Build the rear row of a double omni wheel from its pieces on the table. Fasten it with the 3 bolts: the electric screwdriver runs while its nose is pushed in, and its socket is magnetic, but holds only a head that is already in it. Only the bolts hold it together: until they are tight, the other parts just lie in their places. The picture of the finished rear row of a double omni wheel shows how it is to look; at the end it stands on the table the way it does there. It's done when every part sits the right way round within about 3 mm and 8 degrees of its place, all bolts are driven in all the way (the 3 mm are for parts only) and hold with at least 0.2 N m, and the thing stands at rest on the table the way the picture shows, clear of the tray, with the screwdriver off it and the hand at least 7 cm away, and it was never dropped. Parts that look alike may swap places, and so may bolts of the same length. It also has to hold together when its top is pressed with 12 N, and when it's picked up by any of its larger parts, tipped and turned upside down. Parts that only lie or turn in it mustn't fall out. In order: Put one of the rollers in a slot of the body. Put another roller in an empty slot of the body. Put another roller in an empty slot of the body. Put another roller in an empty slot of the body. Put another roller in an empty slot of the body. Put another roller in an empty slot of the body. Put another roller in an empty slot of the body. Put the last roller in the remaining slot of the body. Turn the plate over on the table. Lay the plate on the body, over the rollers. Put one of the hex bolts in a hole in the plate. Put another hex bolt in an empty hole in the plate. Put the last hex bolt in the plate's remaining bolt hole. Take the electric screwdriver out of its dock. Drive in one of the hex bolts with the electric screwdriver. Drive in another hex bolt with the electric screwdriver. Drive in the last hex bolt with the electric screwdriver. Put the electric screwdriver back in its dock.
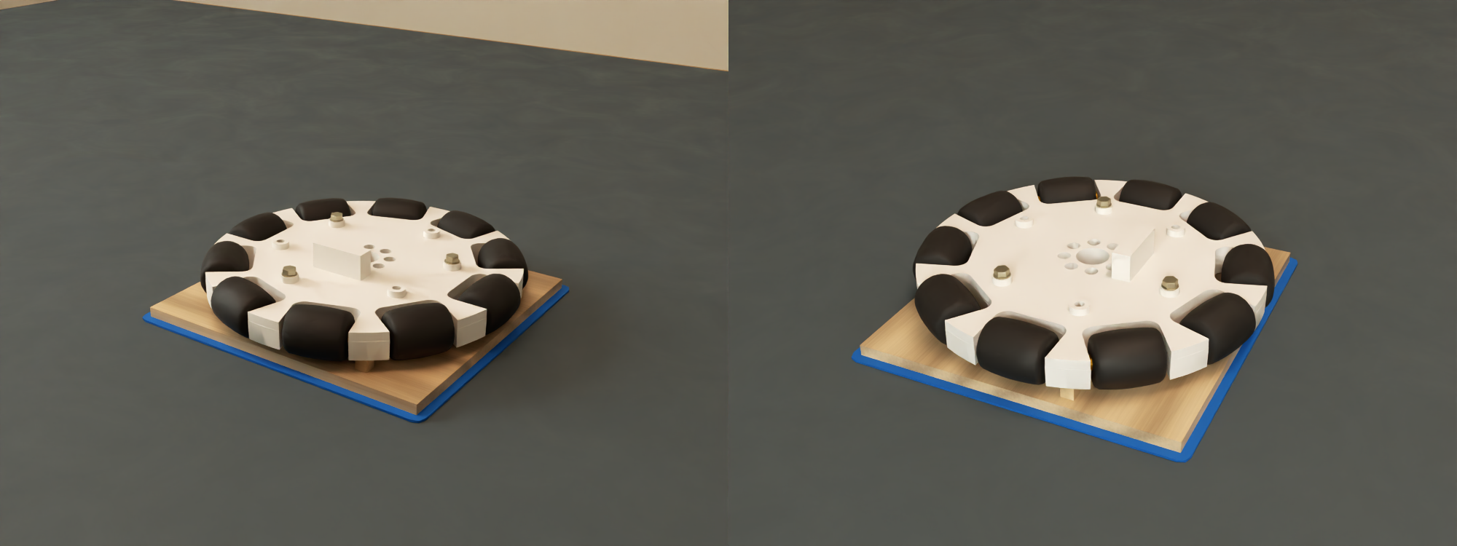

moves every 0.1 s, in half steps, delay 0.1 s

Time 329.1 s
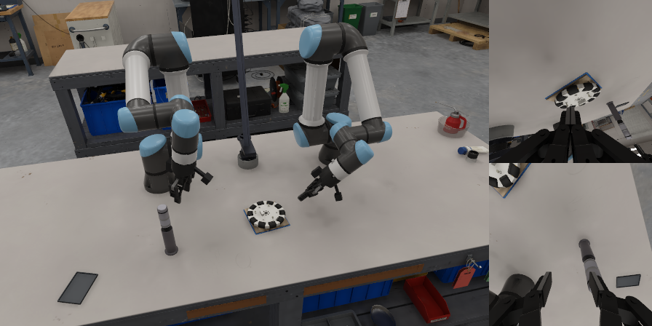C534 R446674475484598509465503407056 L552710509428569502473475407000

R441480474488498481500 L449514492520482524500
R460492481491498488500 L450516493523484523500
R478504489495498492500 L455514494522484522500
R490506497 L458516496518486520500
L464516497516490517500
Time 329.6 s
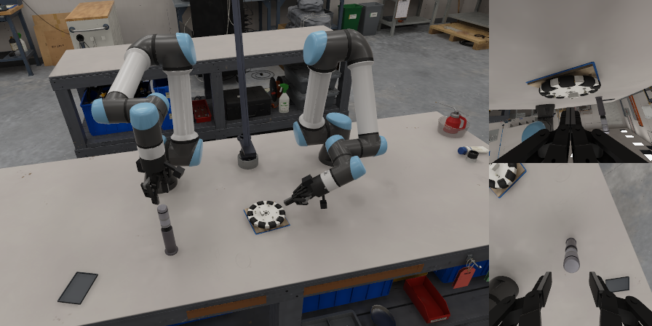C534 R432670469500600501468500405056 L539714507415553502492492401000

R500500500 L478516498512494512500
L488516500506496506500
L496512500502498504500
hold
hold
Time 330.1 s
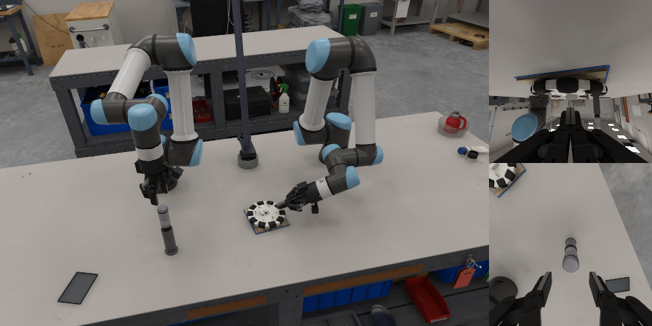C534 R432670469500600500468500405056 L533718507411545502498501400000

hold
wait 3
R498508499
R498522499
R498542499
R498560499
